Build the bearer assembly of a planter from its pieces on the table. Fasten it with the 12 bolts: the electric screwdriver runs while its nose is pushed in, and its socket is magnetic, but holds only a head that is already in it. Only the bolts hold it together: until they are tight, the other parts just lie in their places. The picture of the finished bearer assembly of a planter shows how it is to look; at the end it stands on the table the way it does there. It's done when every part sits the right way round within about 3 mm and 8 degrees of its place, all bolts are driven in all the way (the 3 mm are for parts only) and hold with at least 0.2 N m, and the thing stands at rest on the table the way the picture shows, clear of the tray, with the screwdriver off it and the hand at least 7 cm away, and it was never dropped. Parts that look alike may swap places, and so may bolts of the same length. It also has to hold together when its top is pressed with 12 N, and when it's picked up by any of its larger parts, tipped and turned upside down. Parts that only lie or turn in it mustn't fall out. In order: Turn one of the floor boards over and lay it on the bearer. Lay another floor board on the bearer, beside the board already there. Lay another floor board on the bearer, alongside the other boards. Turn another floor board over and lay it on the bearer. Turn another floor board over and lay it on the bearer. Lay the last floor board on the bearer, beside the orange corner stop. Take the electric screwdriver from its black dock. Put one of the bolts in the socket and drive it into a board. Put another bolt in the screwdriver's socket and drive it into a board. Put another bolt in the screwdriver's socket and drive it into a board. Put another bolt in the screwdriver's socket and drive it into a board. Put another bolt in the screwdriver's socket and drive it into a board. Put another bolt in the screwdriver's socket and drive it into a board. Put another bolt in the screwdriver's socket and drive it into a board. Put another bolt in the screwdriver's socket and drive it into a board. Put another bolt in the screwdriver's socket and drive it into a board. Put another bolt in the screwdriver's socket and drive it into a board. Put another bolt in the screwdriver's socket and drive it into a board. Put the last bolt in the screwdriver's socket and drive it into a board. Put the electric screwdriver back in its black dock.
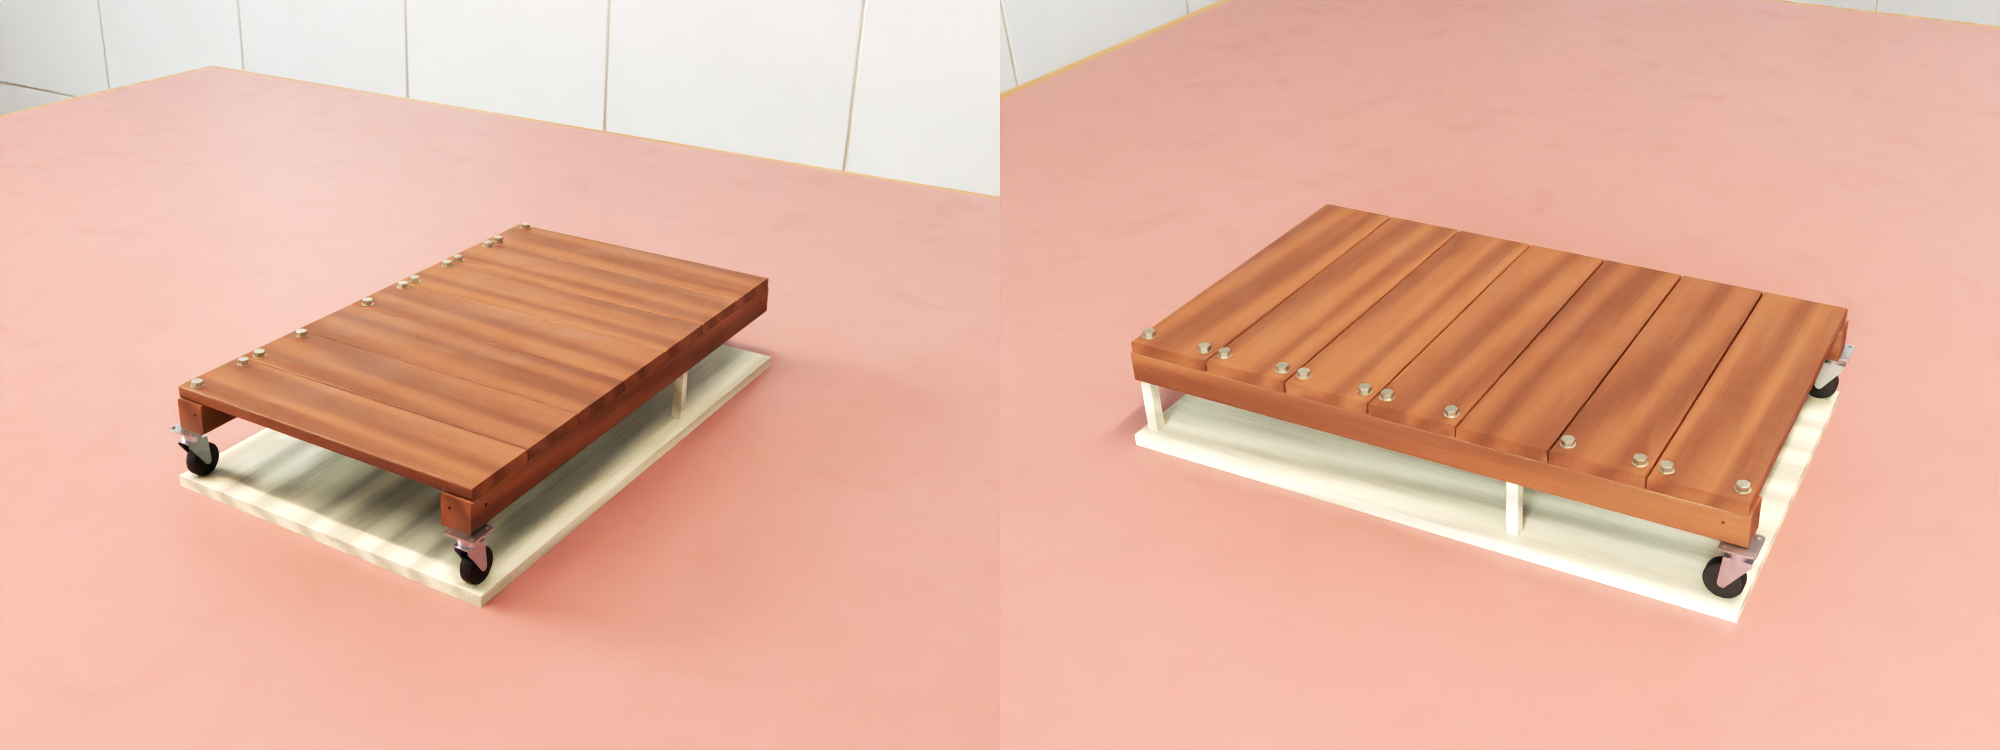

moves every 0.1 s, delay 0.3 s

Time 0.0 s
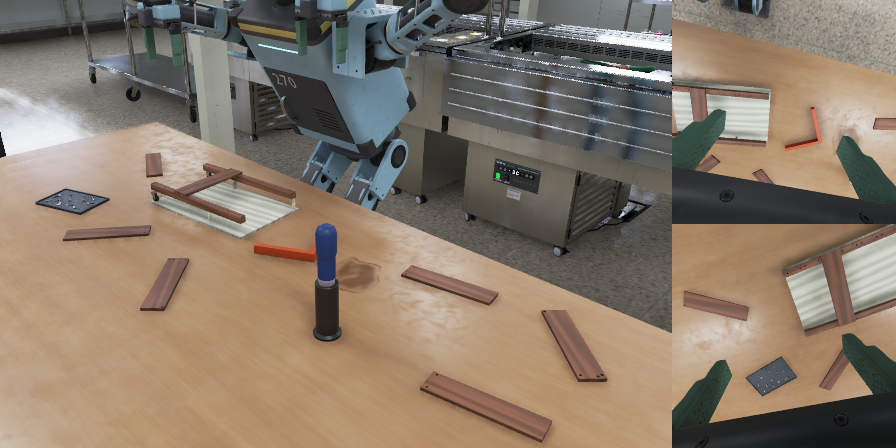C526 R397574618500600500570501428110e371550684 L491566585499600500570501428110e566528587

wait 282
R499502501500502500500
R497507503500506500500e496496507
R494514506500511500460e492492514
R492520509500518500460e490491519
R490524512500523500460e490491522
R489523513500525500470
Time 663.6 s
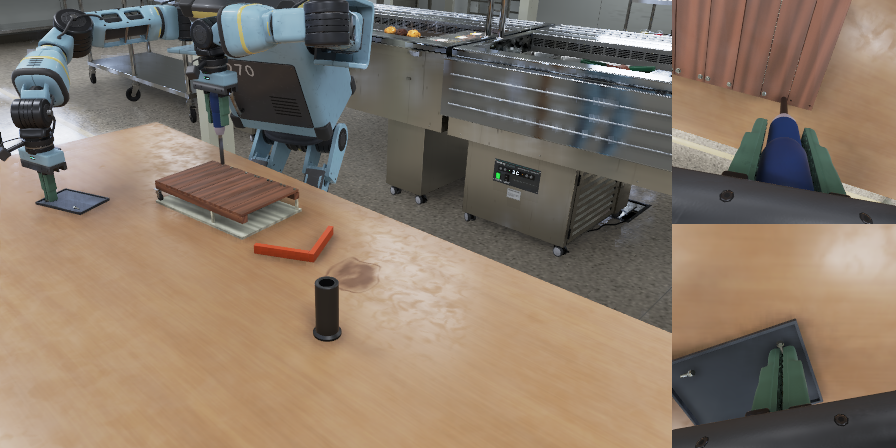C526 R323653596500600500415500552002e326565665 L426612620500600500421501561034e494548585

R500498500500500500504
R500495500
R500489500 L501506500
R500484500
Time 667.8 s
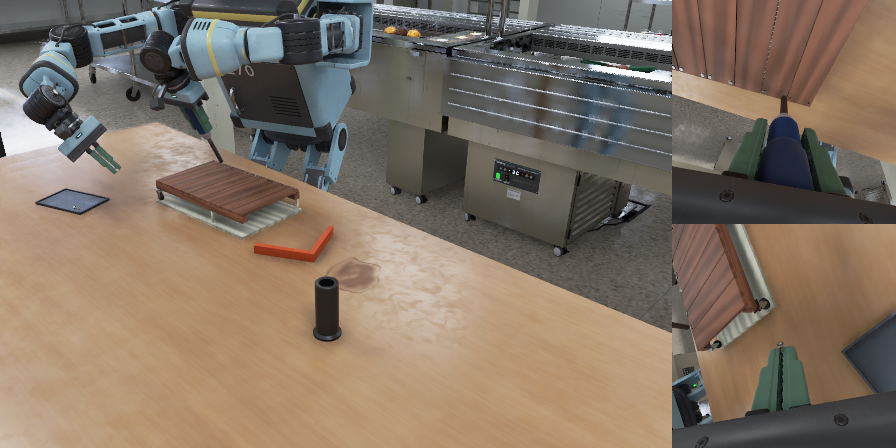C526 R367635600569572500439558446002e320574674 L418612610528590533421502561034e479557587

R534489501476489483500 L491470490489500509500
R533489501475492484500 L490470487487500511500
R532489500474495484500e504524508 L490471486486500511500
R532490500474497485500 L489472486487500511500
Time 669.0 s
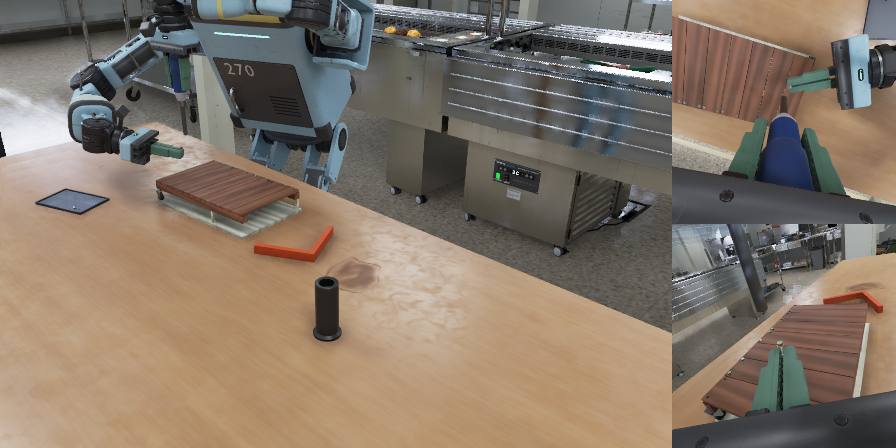C526 R407625599597516483482500402002e327604681 L409586600501600500420500560034e485538590

L499502500
hold
L500500500
hold
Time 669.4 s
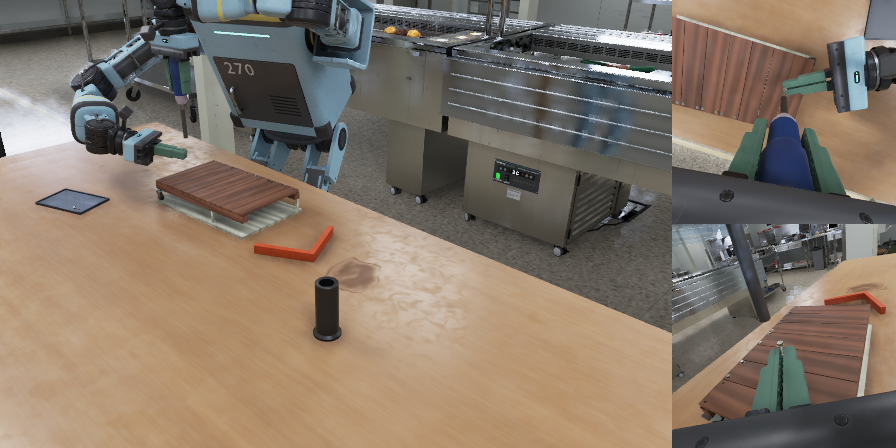C526 R408625599597515483483500402002e328604680 L409588600501600500420500560034e485538590

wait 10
L500502499
L498507496
L498510495
L499509497
R500499500 L500508499
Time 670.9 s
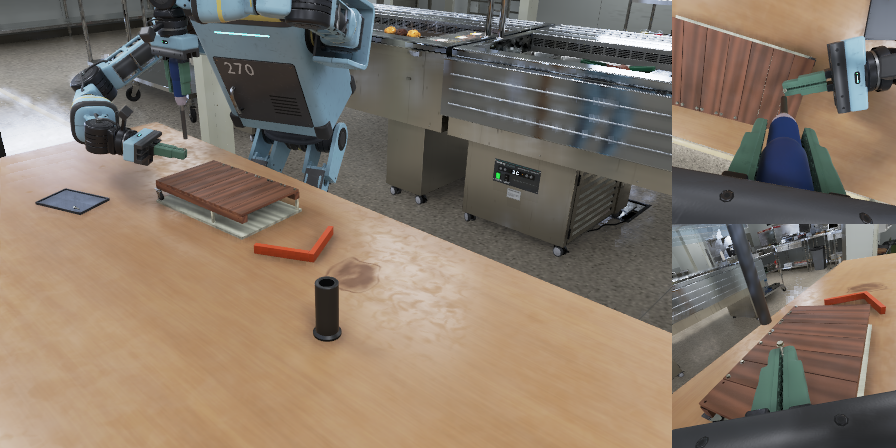C526 R408625599597515483483500402002e328604680 L409588600501600500420500560034e485538590

L500507500
L499506500
L499508500
L500509500
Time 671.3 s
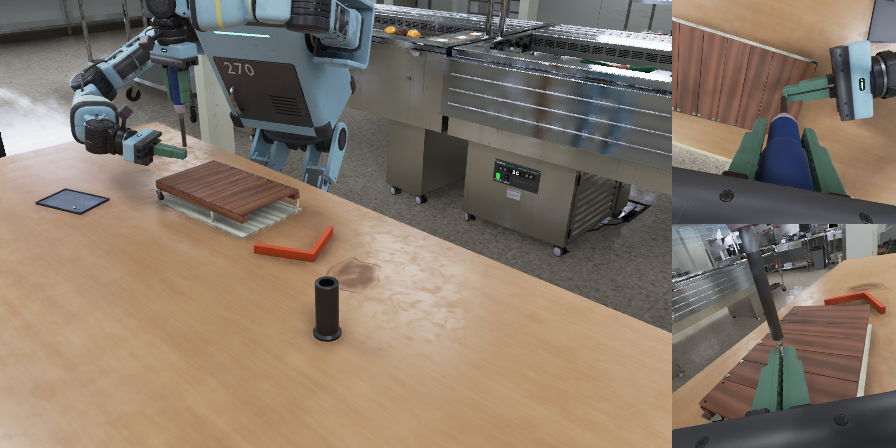C526 R408625599597515483483500402002e328604680 L408593598501600500420500560034e485541589

L501507500
L501506500
hold
L501501500
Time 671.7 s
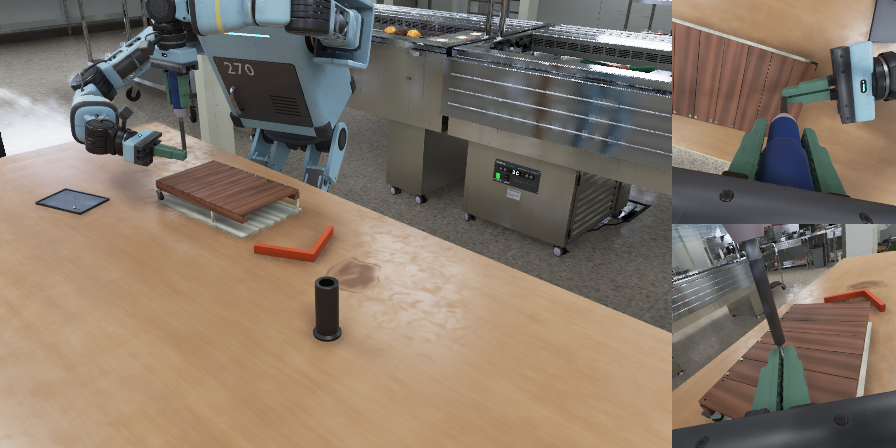C526 R408626599597516483482501402002e328604680 L408595599500600500420500560034e484542589

L501497500
R500498500500500499504 L500497500
R500499500500500499504 L500499500
hold
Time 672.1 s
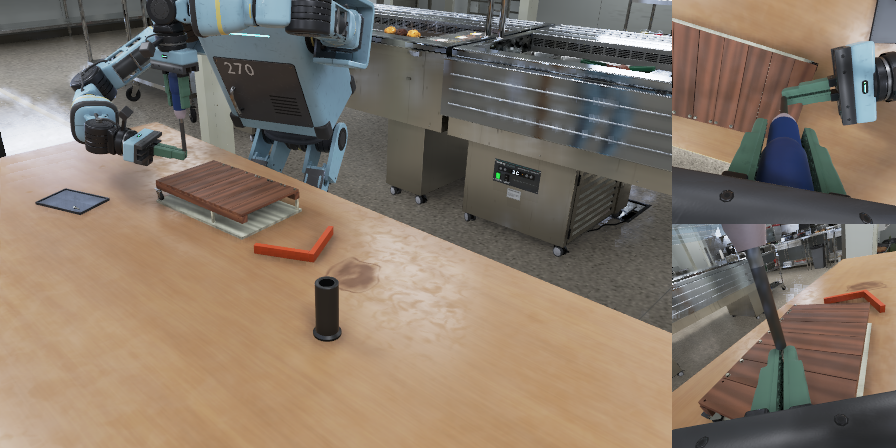C526 R408625599597516483482500402003e328604680 L408595598500600500420500560034e485542588

hold
hold
R500500500500500500490
hold
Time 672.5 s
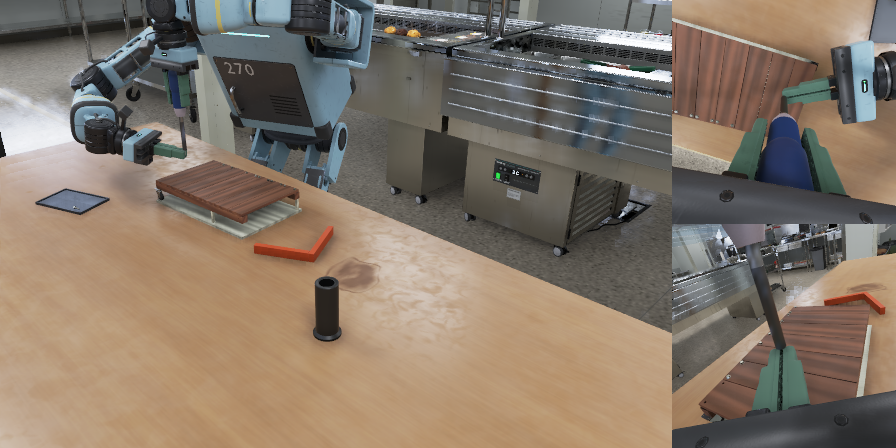C526 R408625599597515483482500402001e328604680 L408594598501600500420500561034e484542589

hold
R500500500500500500504
hold
hold
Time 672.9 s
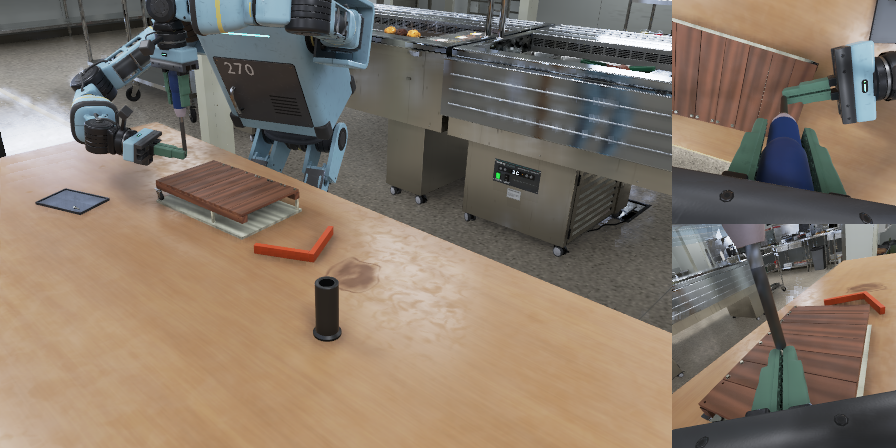C526 R408625599597515483483500402002e328604680 L408595598501600500420500561034e484542589

hold
R500500500500500500515
R500500500500500500510 L500499500
R499500499 L501498500
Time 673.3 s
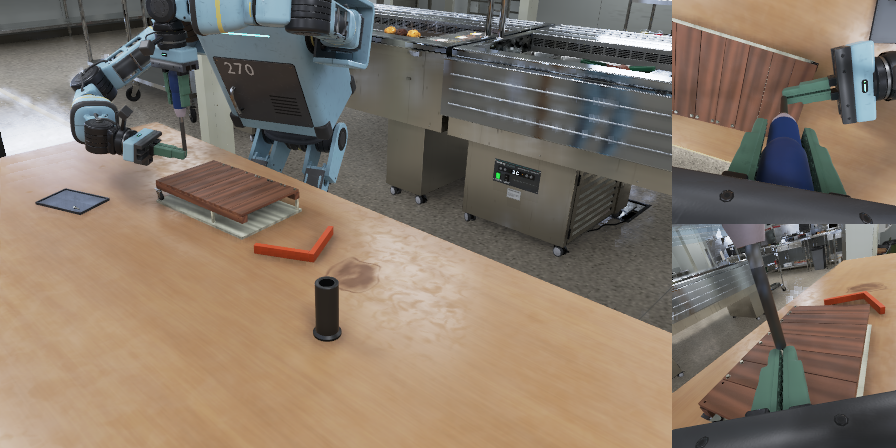C526 R408625599597516483483500402002e328604680 L408595598501600500420500561034e484542589

hold
hold
R494499501 L502494503
R485498502500501500500 L504489507
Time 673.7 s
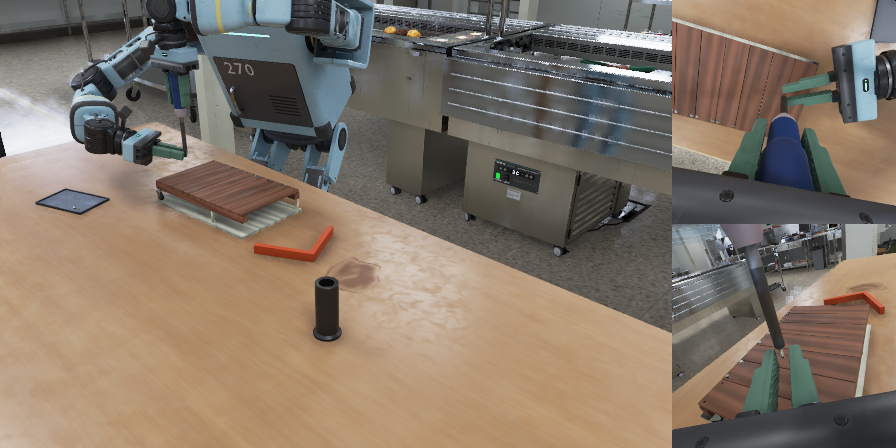C526 R408625598597516483483500402012e328604680 L408594598501600500420500560034e485542589

R477492493504508495500 L511492518
R475487482510517490500 L518500529
R475486474514523487500 L522505534
R476488470516526485500 L523506534e512495500
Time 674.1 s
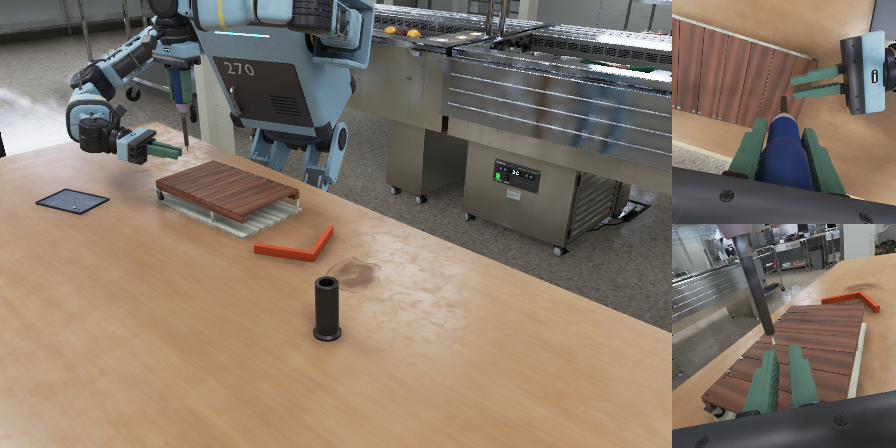C526 R403624598597515481480501402012e327604681 L410592601500600500420500560034e485540589

R476493469517526485500e494503511 L520509531
R475496469518526486500 L517513528500500499500
R473498470519527486500 L512513519
R472502473519526486500 L507511509
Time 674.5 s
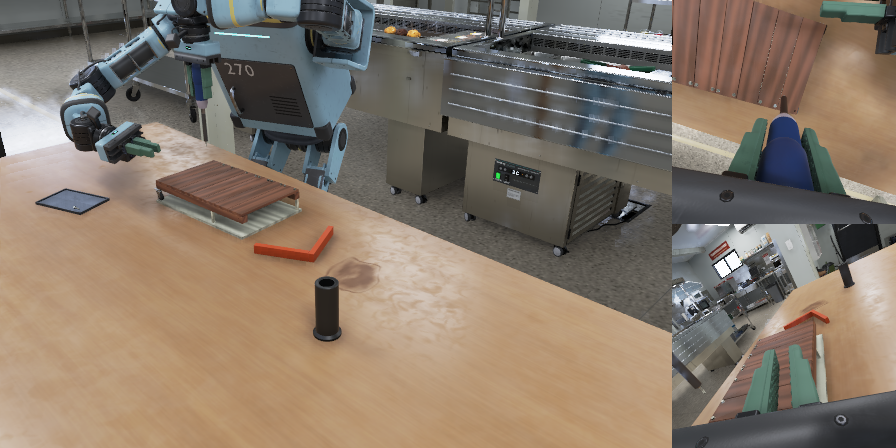C526 R392619587587503450451528417012e324605687 L419594615500600500420500560034e491539588

R471505476520526487500 L502506503
R469508478521526488500 L500502500
R469509482521525488500
R469511485522525488500
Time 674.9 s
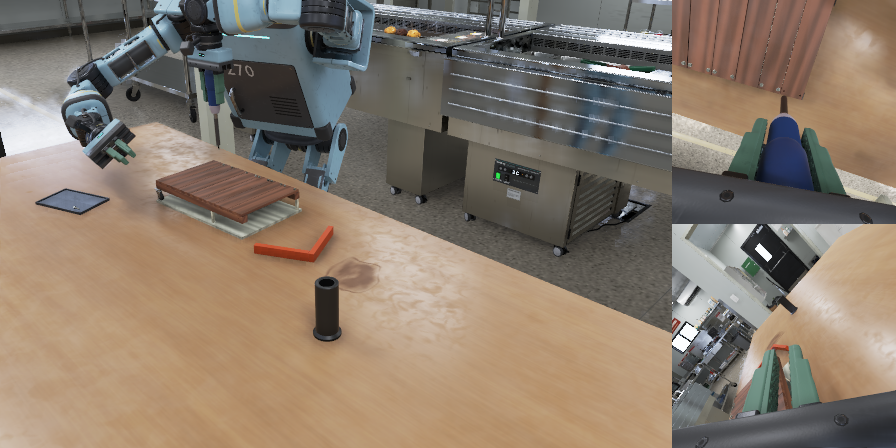C526 R380618574562506422435560454012e322604689 L424600622501600500420501561034e492540588

R468514488523525488500
R469516492523525488500e498465483
R472518496524525489500
R476518499525524489500
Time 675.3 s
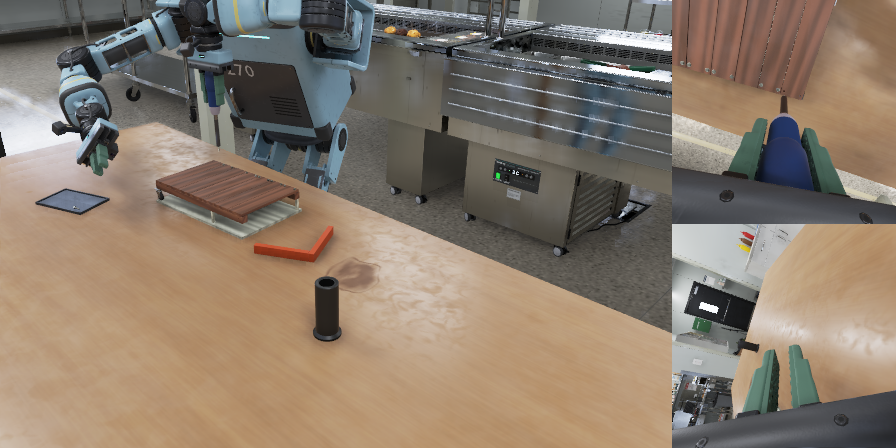C526 R367623567532526409440580502012e318591685 L424600622501600500420501561034e492540588

R478517502525524490500
R479518506526524490500
R481517511526524489500
R482515514526523489500
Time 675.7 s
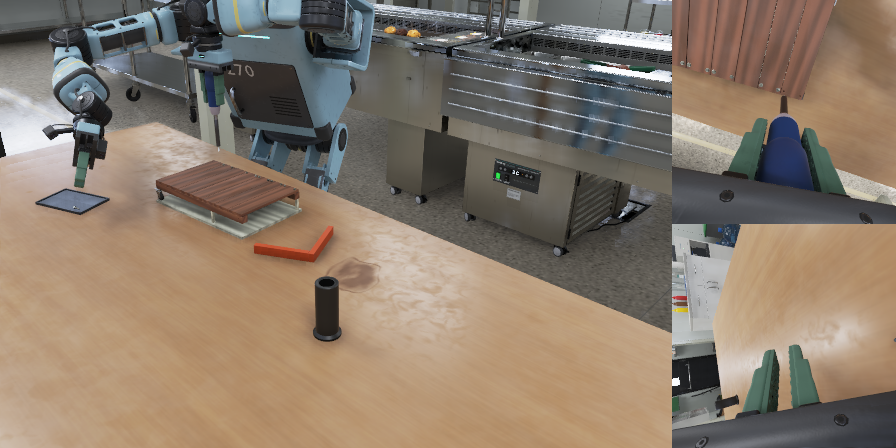C526 R355630565505555416464579550012e319577677 L424600622501600500420501561034e492540588

R486514517527522489500
R489511519528522489500
R493509520528521489500
R497507520528520489500
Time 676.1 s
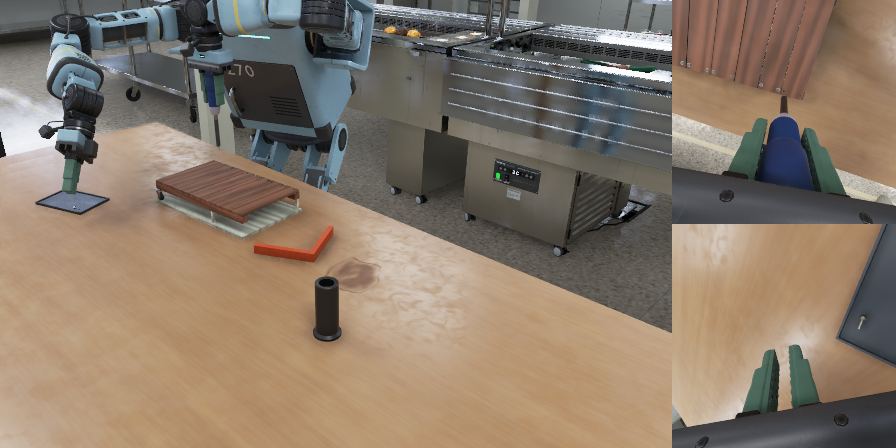C526 R346637570491583444500556583012e323567669 L424600622501600500420501561034e492540588

R501509519525516491500 L500502501
R502511516519512493500 L501505501
R502512511511507496500 L501506501
R502513504504503499500 L501505501
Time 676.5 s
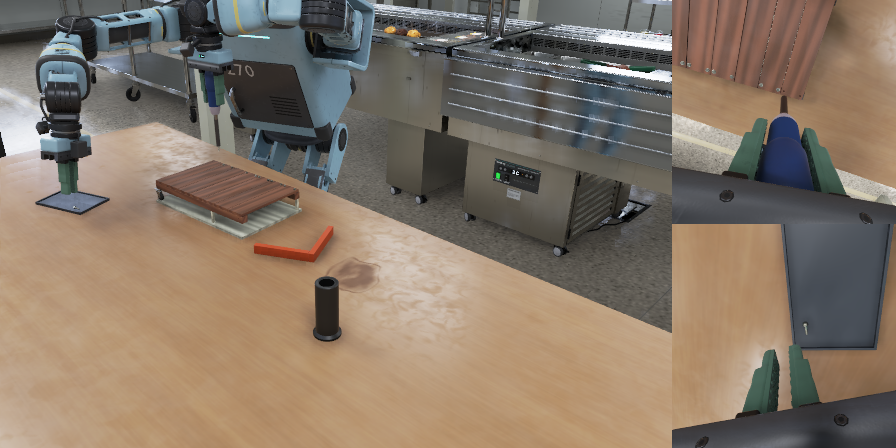C526 R344641579495599485534515593012e330567661 L424600622501600500420501561034e492540588

R501509501 L500504501
R500504500500500500500 L500503501
hold
L500500500
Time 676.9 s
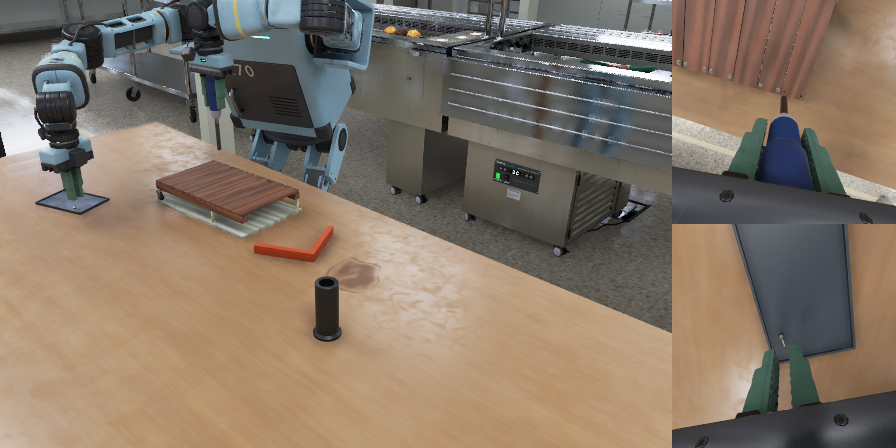C526 R345646582500600500542500591012e335571656 L424603622501600500420501561034e492541587

hold
hold
hold
hold
hold
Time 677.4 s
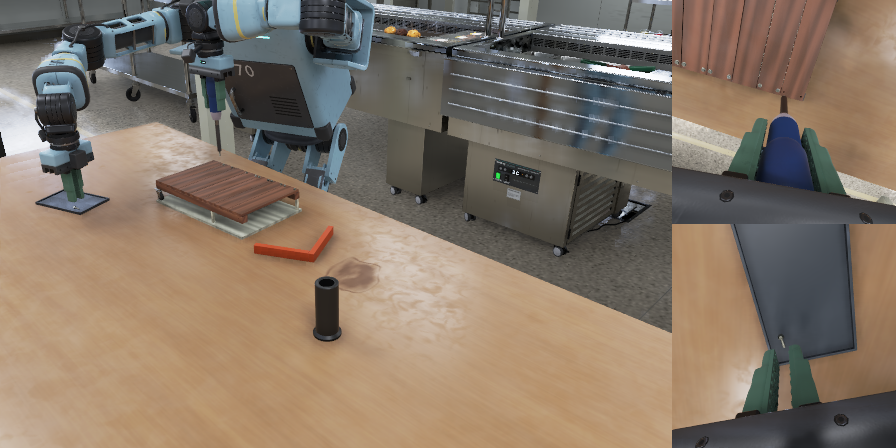C526 R345647582500600500542500591012e336572656 L424604622501600500420501561034e492542587

hold
hold
hold
hold
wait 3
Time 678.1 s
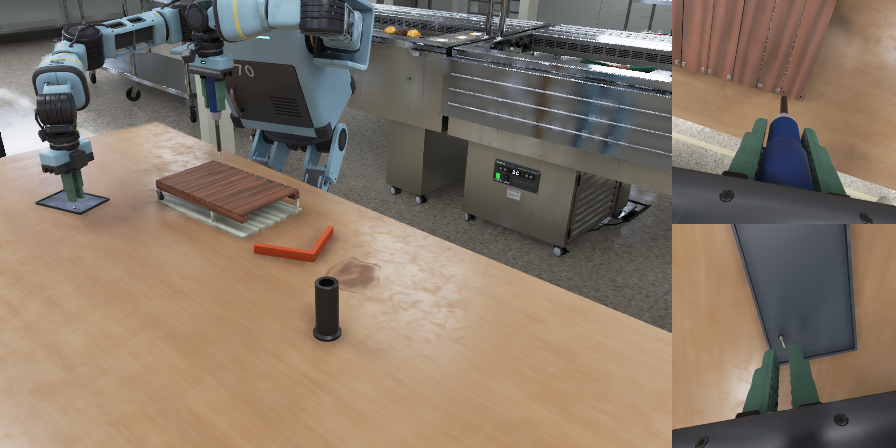C526 R345646582500600500542500591012e336572656 L424604622501600500420501561034e492542587

hold
hold
hold
hold
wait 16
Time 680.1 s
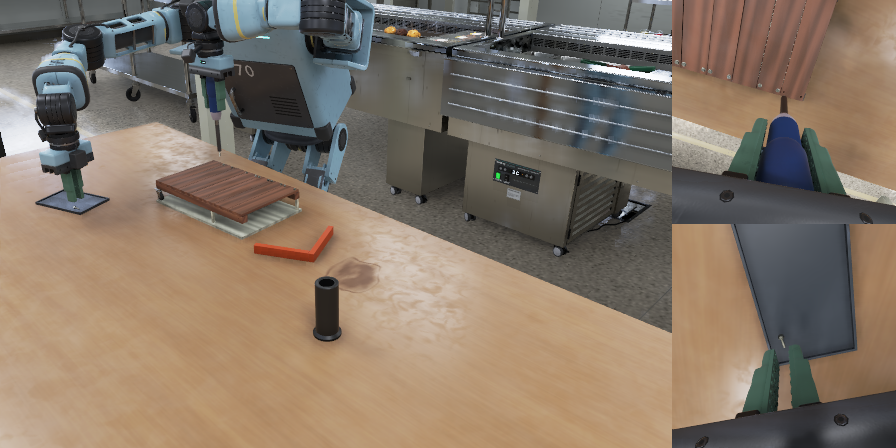C526 R345646582500600500542500591012e336572656 L424604622501600500420501561034e492542587

hold
hold
hold
hold
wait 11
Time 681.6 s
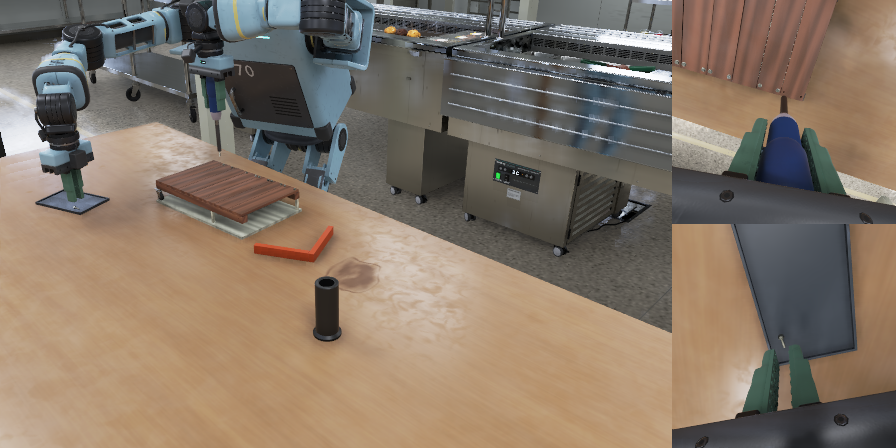C526 R345646582500600500542500591012e336572656 L424604622501600500420501561034e492542587

hold
hold
hold
hold
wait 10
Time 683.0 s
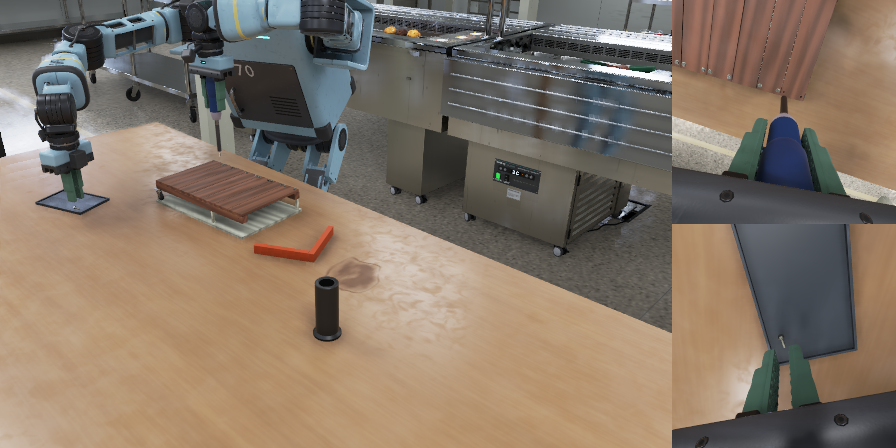C526 R345646582500600500542500591012e336572656 L424604622501600500420501561034e492542587

R499501500 L500500500
R498504500 L500503500
R498506500 L500506500
R498508500 L499507499
R498509500 L499507499
R499507500 L500506499
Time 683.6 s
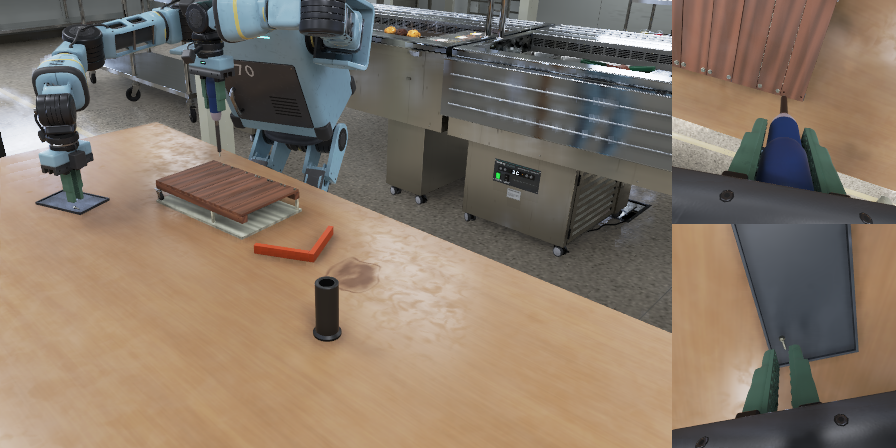C526 R344647582500600500542500591012e336572656 L424604622501600500420501561034e492542587

R500504500
hold
L500500500
hold
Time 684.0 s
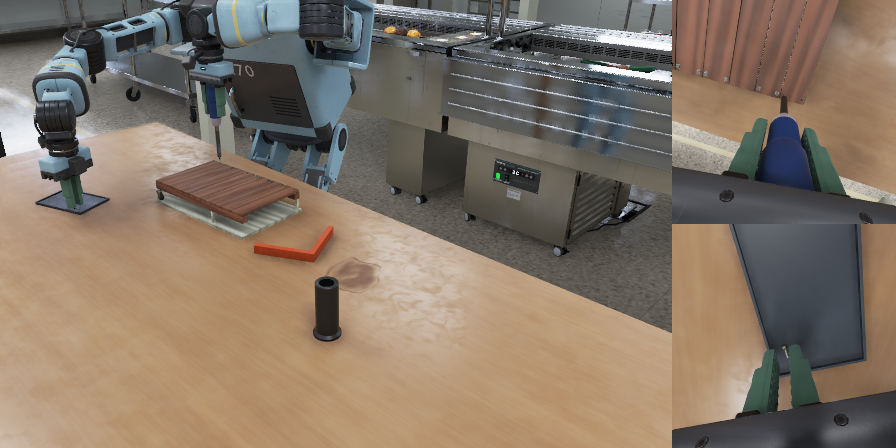C526 R343651582500600500542500591012e336574656 L424608622501600500420501561034e491544587

hold
hold
hold
hold
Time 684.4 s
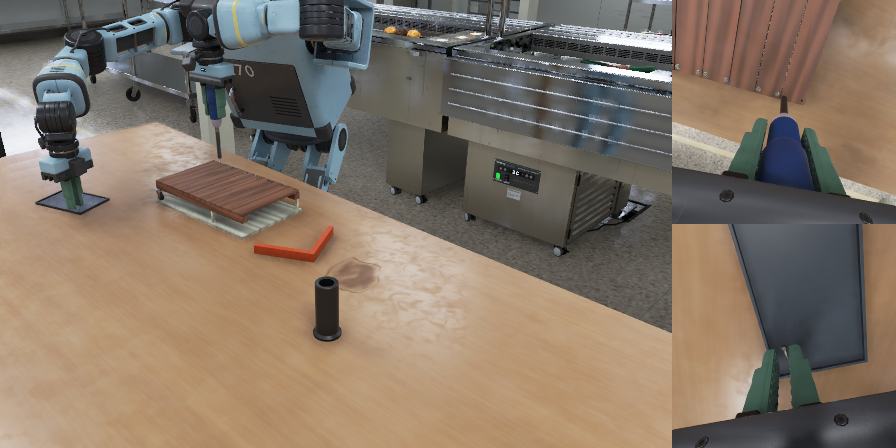C526 R343651582500600500542500591012e336575656 L424608622501600500420501561034e491544586

L500500501
L500502501
L500504500
L500504499
L500504499
L500503500
L500502500
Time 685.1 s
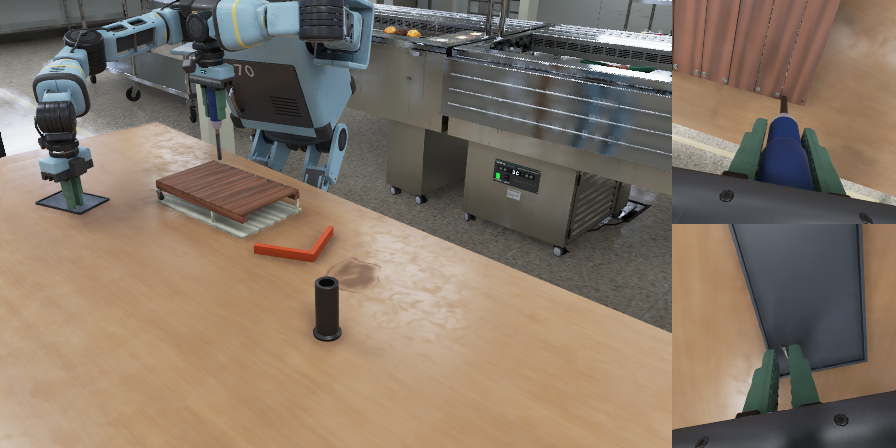C526 R343651582500600500542500591012e336575656 L424610622501600500420501561034e491545586

L499502500
L500502500
L500503500
L500504500
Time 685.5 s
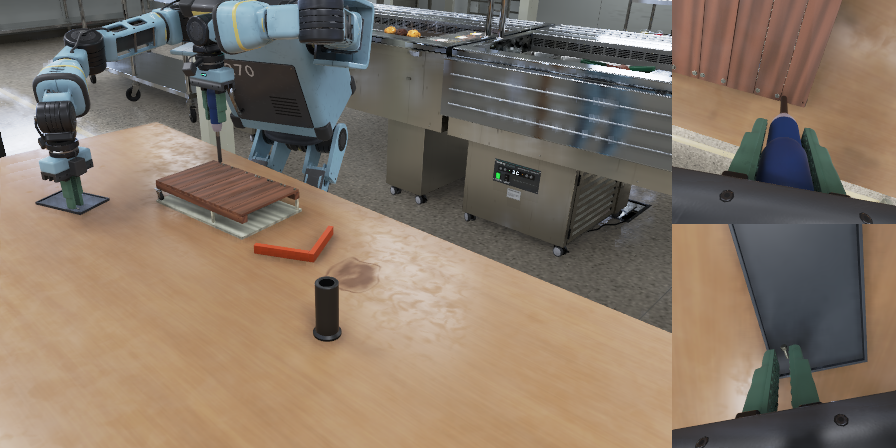C526 R343651582500600500542500591012e336575656 L424611622501600500420501561034e491546586

L500504500
L500499500
hold
hold
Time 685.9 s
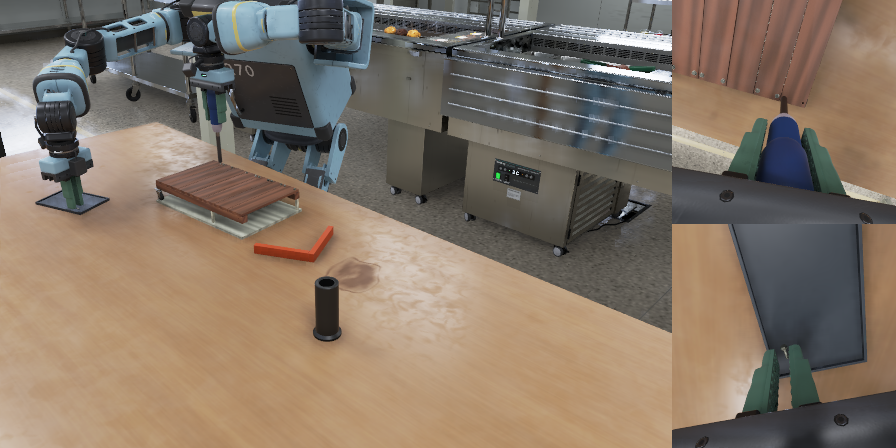C526 R343651582500600500542500591012e336575656 L424611622501600500420501561034e491546586

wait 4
L500502500
L500504500
L500505500
L500505500
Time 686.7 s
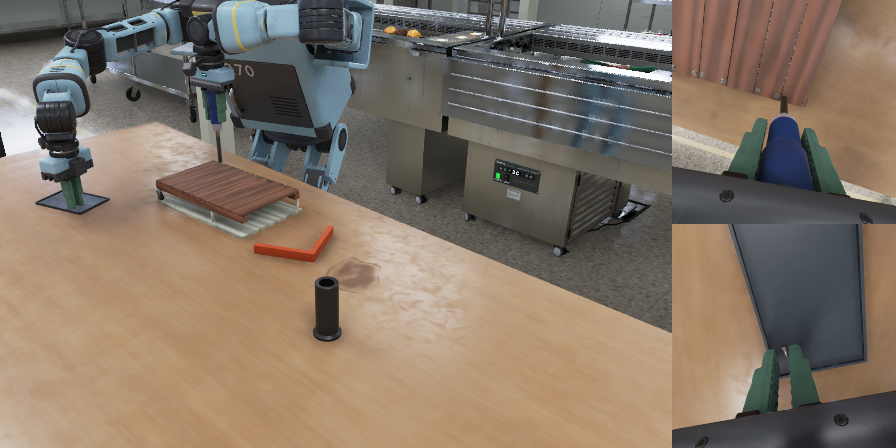C526 R343651582500600500542500591012e336575656 L424611622501600500420501561034e491546586

hold
L500504500
hold
hold
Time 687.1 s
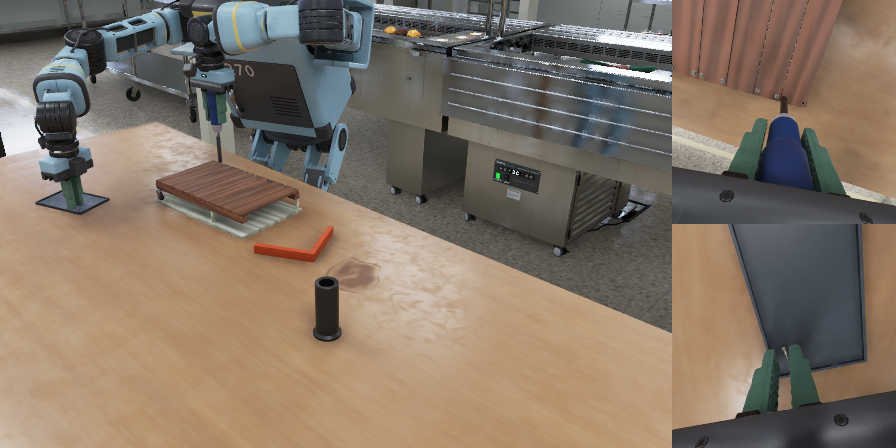C526 R343651582500600500542500591012e336575656 L424612622501600500420501561034e491547586

hold
L500504500e500513497
R500502501 L500505500
R500503501 L500505500
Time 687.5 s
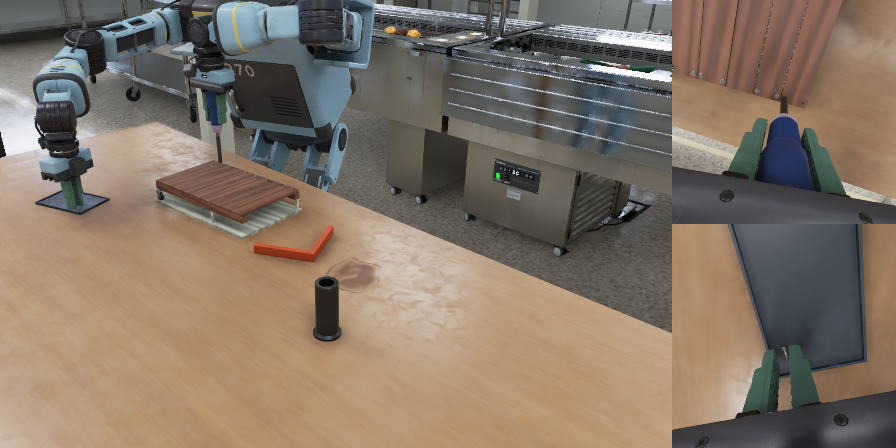C526 R343651582500600500542500591012e336575656 L424612622501600500420501561034e491547586

L500505500
R500501500
R502500502 L500505500
R503501504
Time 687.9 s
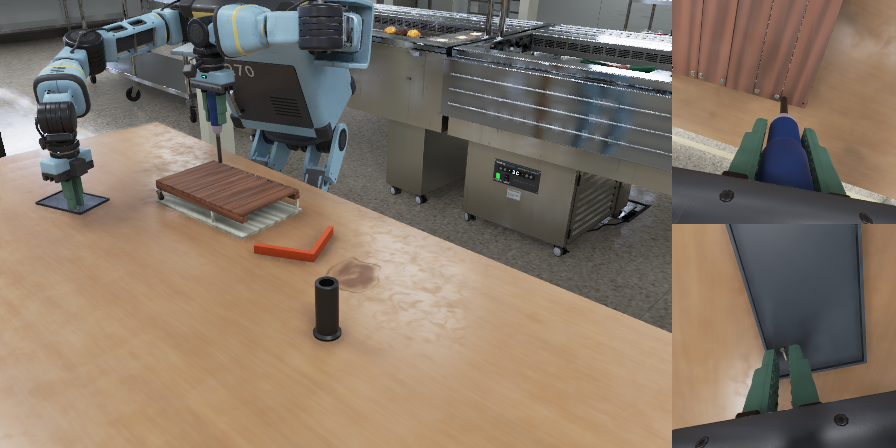C526 R344652583500600500542500591012e336575656 L424612622501600500420501560034e491550585

R502500504 L500506500
R502500504
R502500503
R502501502
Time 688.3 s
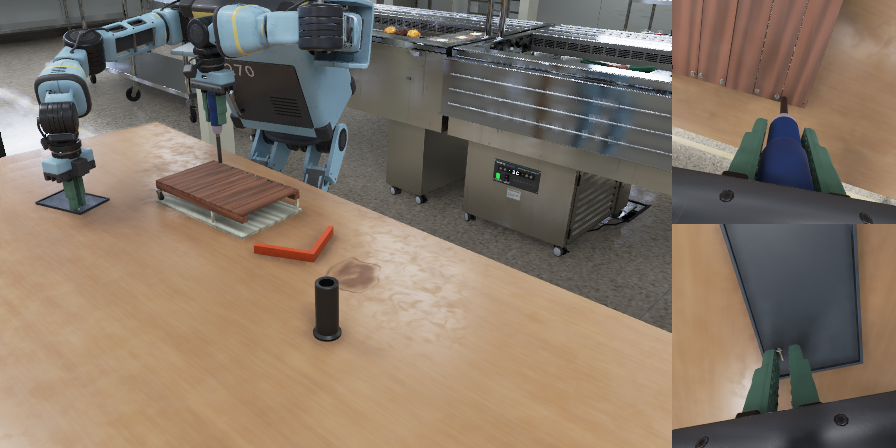C526 R344652584500600500542500591012e335575657 L424612622501600499420501560034e491550585

hold
hold
R501500498
R502500497
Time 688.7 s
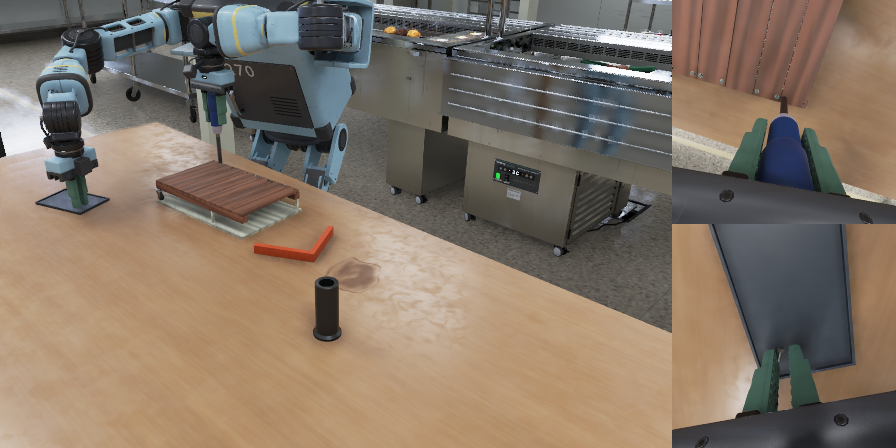C526 R345652585500600500542500591012e334575658 L424612622501600499420501560034e491550585

R502500496
R501501495 L500506500
R501502497
R500503499
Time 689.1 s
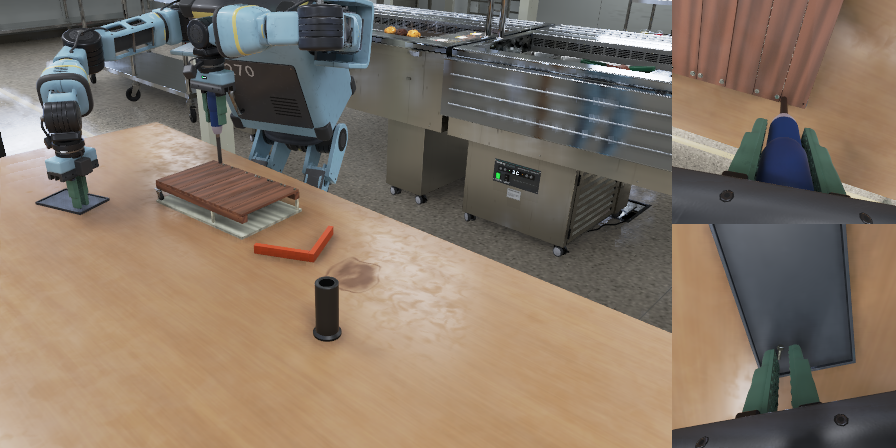C526 R346652585500600500542500591012e334575658 L424613622501600499420501560034e491550585

R499503499
R499502499
R499502499
R500502500
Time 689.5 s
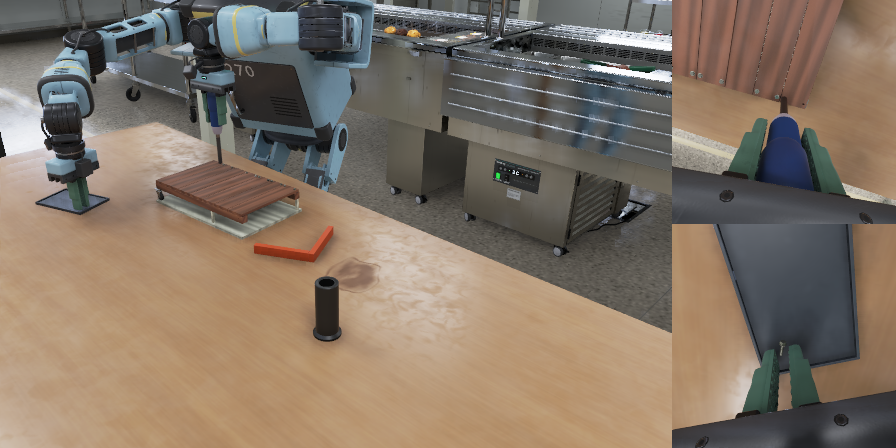C526 R346652584500600500542500591012e336575657 L424613622501600499420501560034e491550585

R500502500
R500503500 L500506500
R500504500
hold
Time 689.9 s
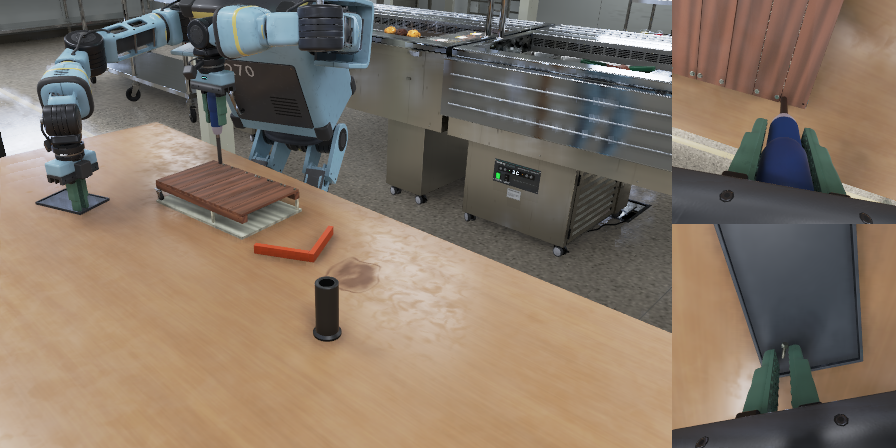C526 R346653583500600500542500591012e336576656 L424613622501600499420501560034e491550585

R500501500
hold
hold
hold
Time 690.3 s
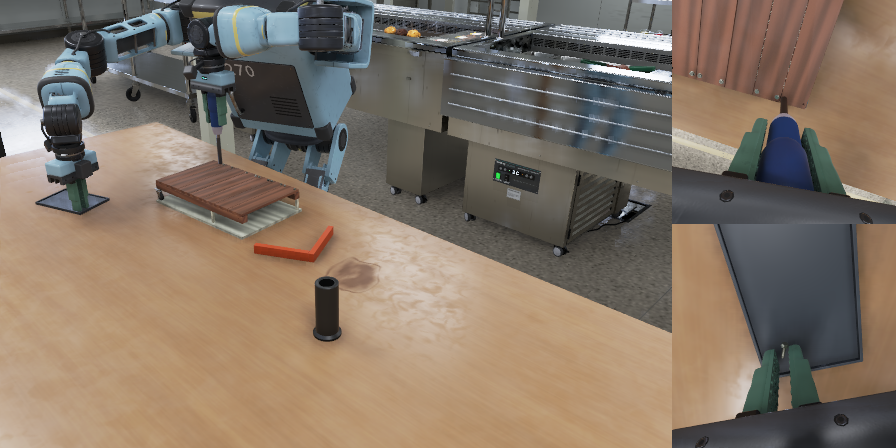C526 R346653583500600499542501591012e336576656 L424613622501600499420501560034e491550585

hold
hold
R500501500500500500496
hold
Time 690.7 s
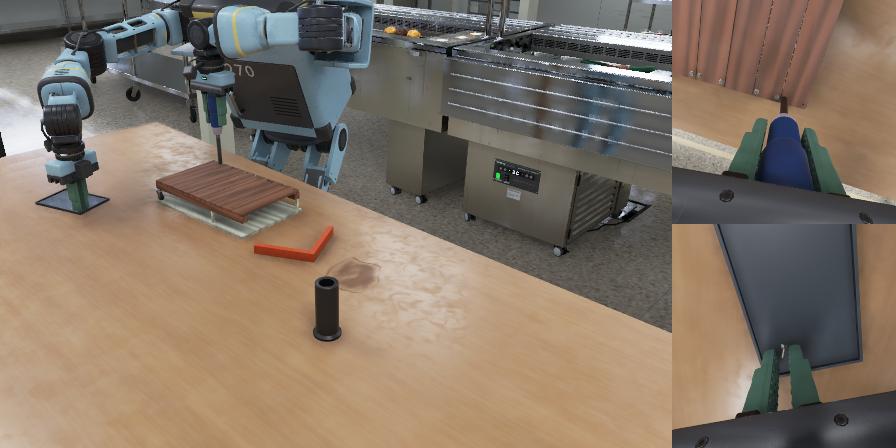C526 R346653583500600500542501591012e336576656 L424613622501600499420501560034e491550585

R500501500500500500497 L500506500
hold
hold
hold
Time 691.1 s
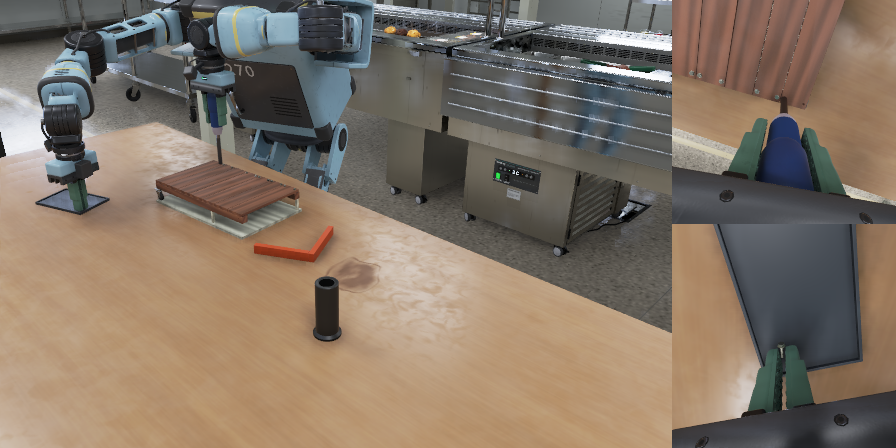C526 R346653583500600499542501591006e336576656 L424613622501600499420501560034e491550585

R499500500500500500497
R499497500
R499493499
R500486498500500500504
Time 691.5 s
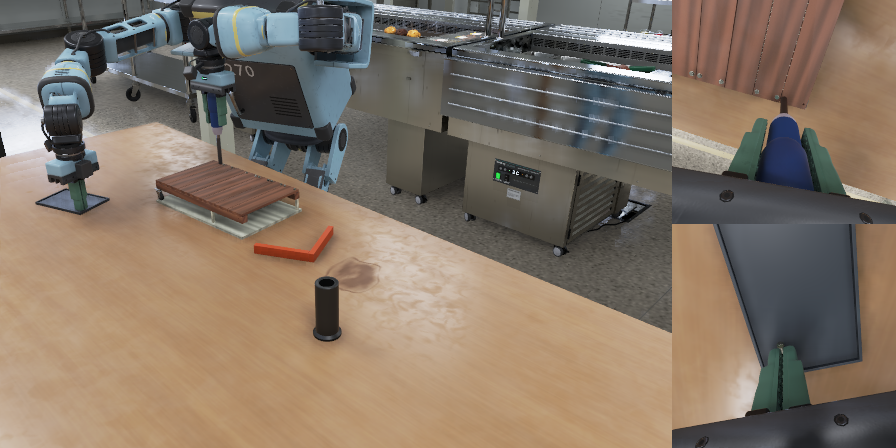C526 R346653583500600499542501591002e336576656 L424613622501600499420501560034e491550585

R500481499
R500478500
R500481501
R500489500
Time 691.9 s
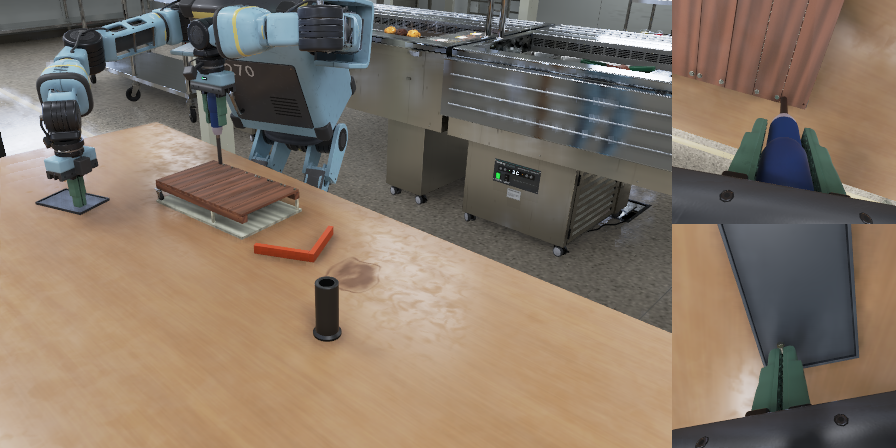C526 R346650583500600499542501591002e335574657 L424613622501600499420501560034e491550585

hold
hold
hold
R499500500
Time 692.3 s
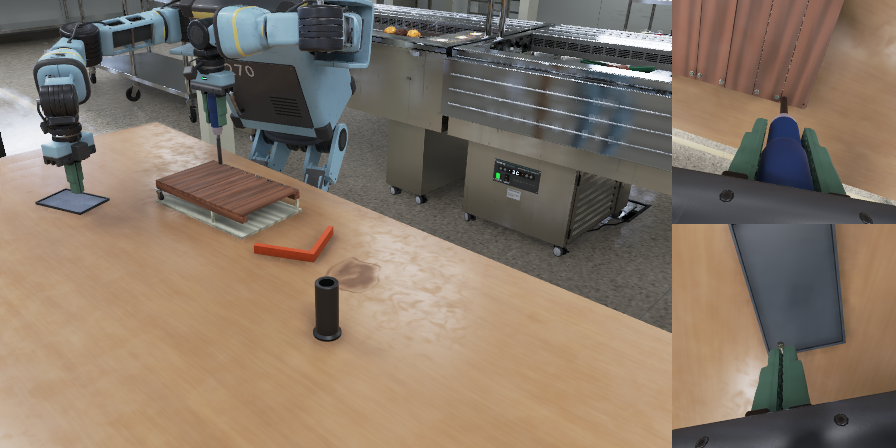C526 R346642584500600499542501591002e334570658 L424613622501600499420501560034e491550585

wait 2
R500498499 L499504500
R499493498499499500500 L499499499502500500500
R499490495495495502500 L498495497504501498500
R500492489487486505500 L496496493508501495500
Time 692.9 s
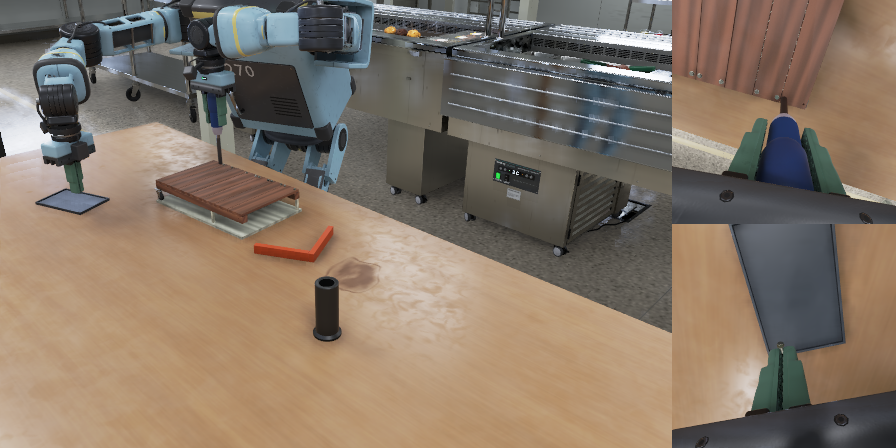C526 R346642584500600499542501591002e334570658 L424613622501600499420501560034e491550585

R503495484480479508500e485492514 L493497490511500493500
R504496484478476510500 L490498488513499492500
R506494484478474511500 L490501487514500491500
R509494485479473511500 L490503487514500491500
